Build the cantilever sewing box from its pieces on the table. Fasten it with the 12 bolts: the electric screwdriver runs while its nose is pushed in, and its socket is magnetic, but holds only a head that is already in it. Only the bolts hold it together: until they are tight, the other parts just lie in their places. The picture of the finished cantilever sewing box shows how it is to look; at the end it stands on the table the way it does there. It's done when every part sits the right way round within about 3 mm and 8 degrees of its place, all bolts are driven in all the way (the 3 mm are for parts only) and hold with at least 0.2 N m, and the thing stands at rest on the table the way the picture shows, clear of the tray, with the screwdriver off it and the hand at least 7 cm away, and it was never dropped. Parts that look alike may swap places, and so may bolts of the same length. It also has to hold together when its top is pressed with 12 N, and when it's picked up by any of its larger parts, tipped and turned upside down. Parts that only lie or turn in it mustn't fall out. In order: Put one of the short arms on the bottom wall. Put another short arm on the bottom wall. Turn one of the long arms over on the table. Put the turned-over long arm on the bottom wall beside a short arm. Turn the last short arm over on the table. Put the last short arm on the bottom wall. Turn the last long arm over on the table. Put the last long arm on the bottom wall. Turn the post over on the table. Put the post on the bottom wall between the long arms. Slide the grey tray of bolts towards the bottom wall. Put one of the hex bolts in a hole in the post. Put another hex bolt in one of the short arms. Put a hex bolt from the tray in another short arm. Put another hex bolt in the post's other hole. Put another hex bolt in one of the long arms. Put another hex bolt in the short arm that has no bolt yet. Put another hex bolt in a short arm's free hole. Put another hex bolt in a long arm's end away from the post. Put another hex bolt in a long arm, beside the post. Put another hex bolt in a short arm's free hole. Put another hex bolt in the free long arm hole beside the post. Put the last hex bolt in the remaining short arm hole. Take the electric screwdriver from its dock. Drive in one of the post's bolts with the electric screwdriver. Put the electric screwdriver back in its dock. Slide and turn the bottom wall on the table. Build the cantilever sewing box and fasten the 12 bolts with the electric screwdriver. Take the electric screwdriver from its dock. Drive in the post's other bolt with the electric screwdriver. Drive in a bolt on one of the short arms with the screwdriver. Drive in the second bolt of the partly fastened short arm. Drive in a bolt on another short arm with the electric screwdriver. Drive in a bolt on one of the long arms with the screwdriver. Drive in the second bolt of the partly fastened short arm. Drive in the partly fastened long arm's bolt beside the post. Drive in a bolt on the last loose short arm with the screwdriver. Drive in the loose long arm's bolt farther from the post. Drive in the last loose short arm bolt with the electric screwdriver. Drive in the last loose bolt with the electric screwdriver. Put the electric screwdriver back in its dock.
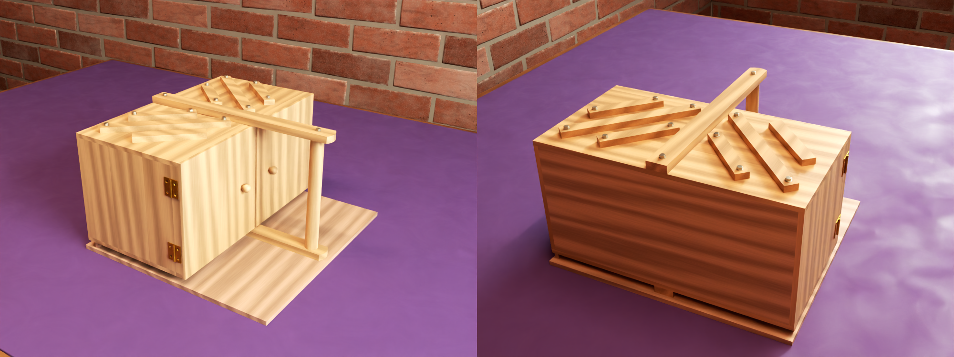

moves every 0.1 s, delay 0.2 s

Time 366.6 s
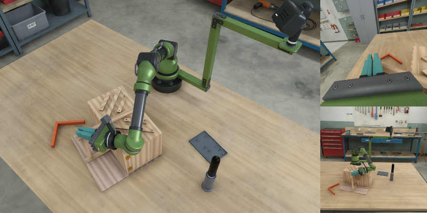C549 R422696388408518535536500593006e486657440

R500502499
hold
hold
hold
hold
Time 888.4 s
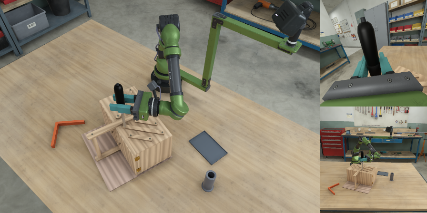C549 R455668401401500515515500599034e505630460

hold
hold
hold
hold
R500505500
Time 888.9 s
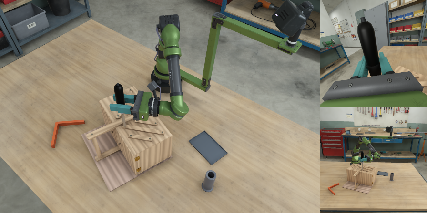C549 R455668401401500515515500599034e505630460

hold
hold
hold
R500505500
hold
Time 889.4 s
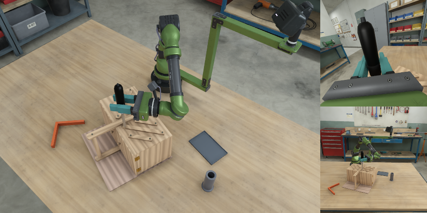C549 R455668401401500515515500599034e505630459

hold
R500505501
hold
R500505500
hold
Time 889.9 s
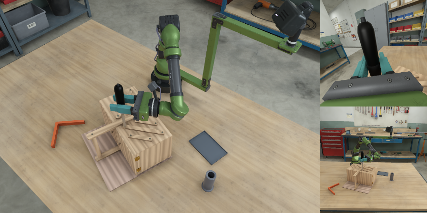C549 R455669401401500515515500599034e505630459

hold
hold
hold
hold
hold
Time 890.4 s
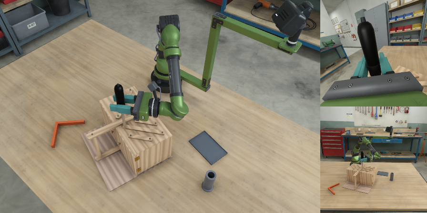C549 R455669401401500515515500599034e505630459

hold
hold
hold
hold
R500505501
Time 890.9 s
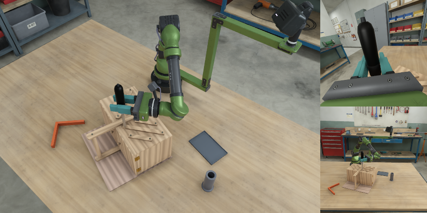C549 R455669401401500515515500599034e505630459

hold
hold
hold
hold
hold
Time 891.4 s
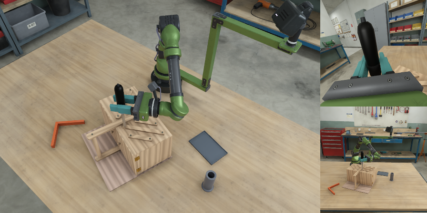C549 R455669401401500515515501599034e505630459

hold
R500505500
hold
hold
hold
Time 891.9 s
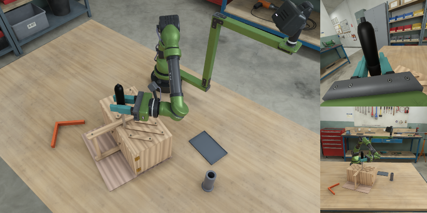C549 R455669401401500515515501599034e505630459

hold
hold
hold
hold
R499505500
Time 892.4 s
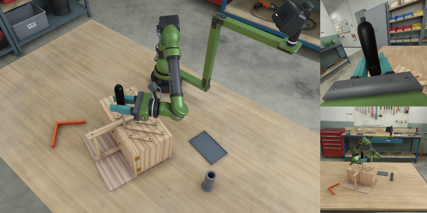C549 R455669401401500515515501599034e505630459

hold
hold
hold
hold
R500505501
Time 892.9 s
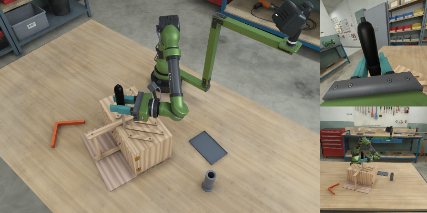C549 R455670401401500515515500599034e505630459

hold
hold
hold
hold
hold
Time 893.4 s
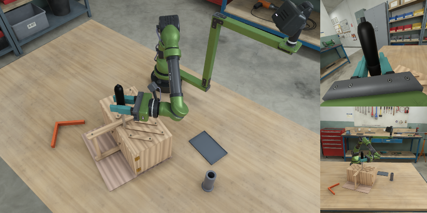C549 R455670401401500515515501599034e505630459

hold
R500505500
hold
hold
R500505500
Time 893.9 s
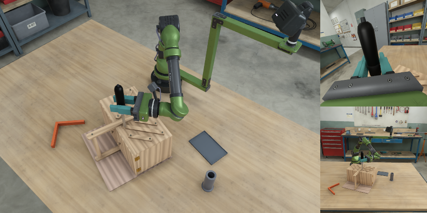C549 R455670401401500515515501599034e505630459

R500505500
hold
R500505500
hold
hold
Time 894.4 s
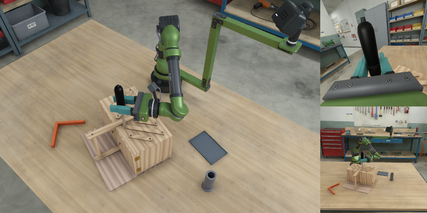C549 R455670401401500515515500599034e505630459

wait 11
R500504500
R500502500
R500497500
R500492500
R500490500
R500488500
R500491500
hold
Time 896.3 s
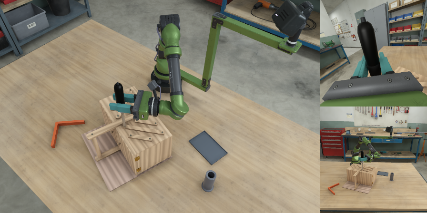C549 R455666401401500515515501599034e505629460

hold
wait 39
R501498503
R502496508500501500500
R504494517500503500500
R506494525500504500500
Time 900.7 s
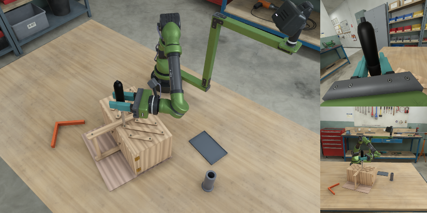C549 R455665401401500515515501599034e505629461

R508495535500505500500
R511497543500506499500
R512499547500506499500e500486527
R512501547500506500500
R510502542500506500500
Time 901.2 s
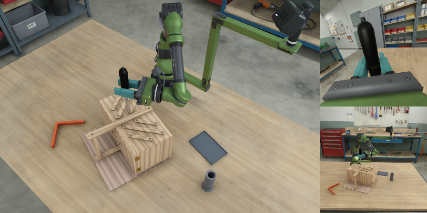C549 R459662419403500523523501597034e507621474

R508503534500505500500
R505504525500504500500
R504504515500503500500
R503502507
R501501503500501500500
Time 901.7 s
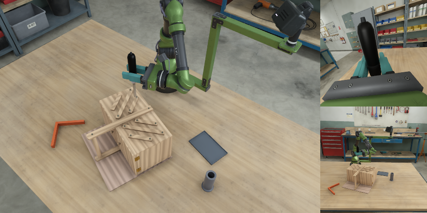C549 R463664437405500530530501595034e507618482

hold
hold
hold
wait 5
R501500499
R501501499
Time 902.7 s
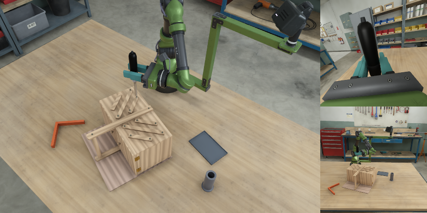C549 R464665439405500532532501595034e508618482

R501502499
R501503500
R500502500
R499502500
R500502500
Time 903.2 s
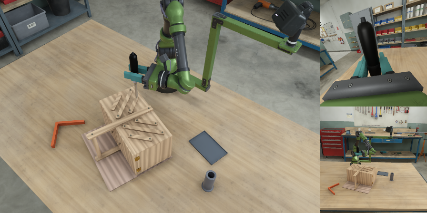C549 R465666439405500532532501595034e508619481

R500502500
hold
R499501501
R499502502
hold
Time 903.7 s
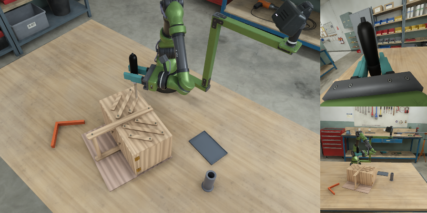C549 R464667439405500532532500595034e508619481

R500503501
hold
R500503500
R500503500
hold
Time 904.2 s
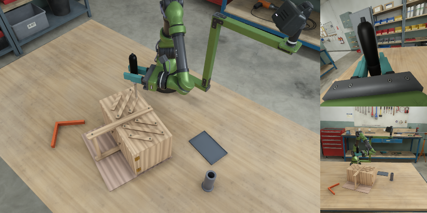C549 R464667439405500532532500595034e508619481

hold
hold
R500502500
hold
hold
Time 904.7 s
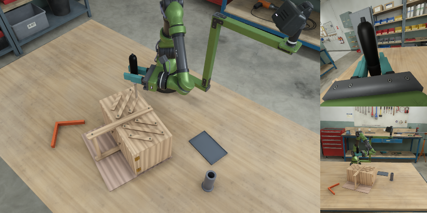C549 R464667439405500531531501595034e508619481

hold
hold
hold
R500502500
R499503500
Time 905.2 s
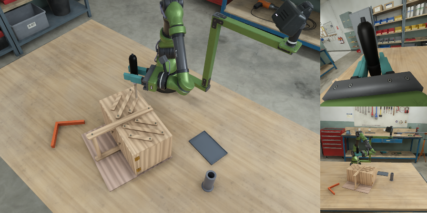C549 R464668439405500532532501595034e507619480

R499503500
R499503500
hold
hold
hold
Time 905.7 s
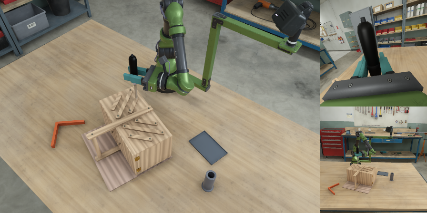C549 R464668439405501531531500595034e507619480

hold
R499503500
hold
R500502500
hold
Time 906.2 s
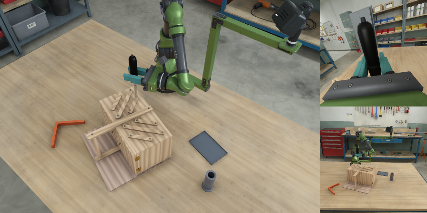C549 R464669439405501531531500595034e507619480

hold
hold
hold
hold
R500502501
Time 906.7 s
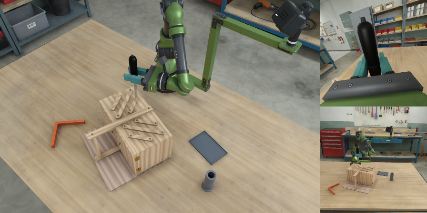C549 R464668439405500531531500595034e507619480

hold
hold
R500502500
hold
hold
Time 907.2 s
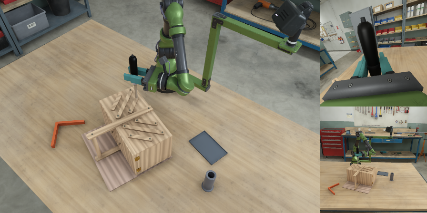C549 R464669439405500531531500595034e507619480

R500503500
hold
hold
hold
hold
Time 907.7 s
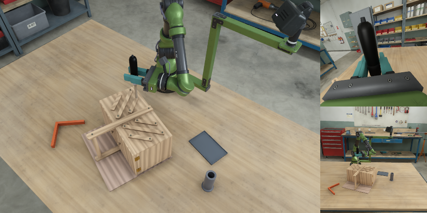C549 R464669439405500531531500595034e507619480

hold
hold
R500502501
hold
hold
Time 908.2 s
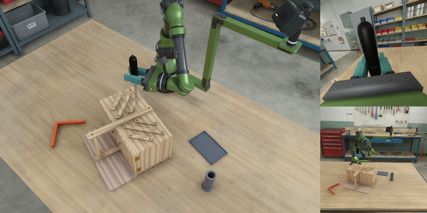C549 R464669439405500531531500595034e507619480

R500502500
hold
hold
hold
R500503500
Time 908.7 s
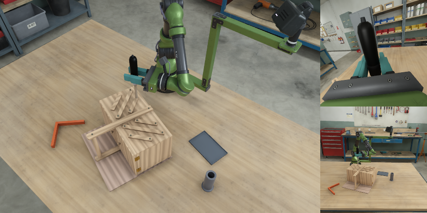C549 R464669439405500531531501595034e507619480

hold
hold
R500502501
hold
hold
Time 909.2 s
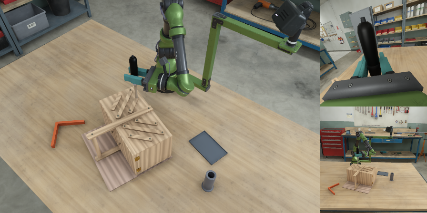C549 R464669439405500531531501595034e508619479

hold
hold
R500502500
hold
hold
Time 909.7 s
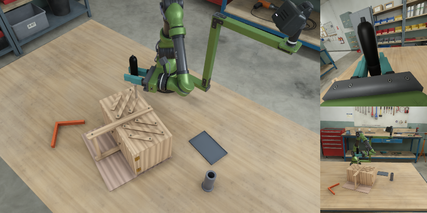C549 R464669439405500531531501595034e507619479

R499503500
hold
hold
hold
hold
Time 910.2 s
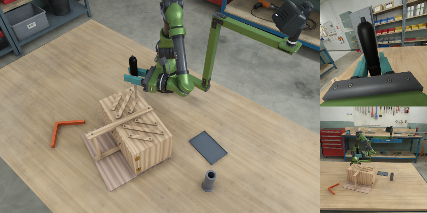C549 R464670439405500531531500595034e507619479

R500502500
hold
hold
hold
hold
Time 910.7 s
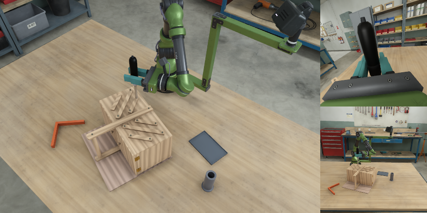C549 R464670439405500531531500595034e507619479

hold
R500503500
R500503500
hold
hold
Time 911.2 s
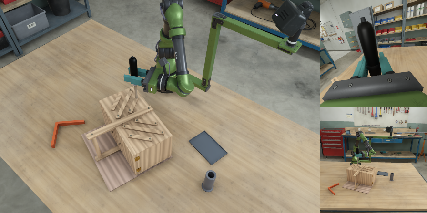C549 R464670439405500531531500595034e507619479

hold
hold
R499502501
R500503501
hold
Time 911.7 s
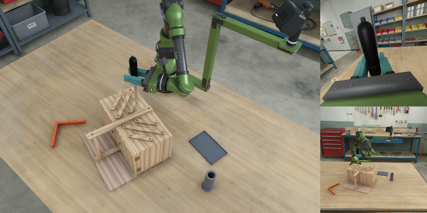C549 R464670439405500531531500595034e507619479

hold
hold
hold
hold
hold
hold
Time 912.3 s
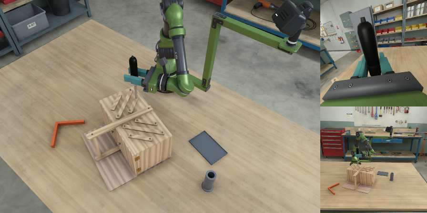C549 R464670439405500531531500595034e507619479

hold
hold
hold
hold
hold
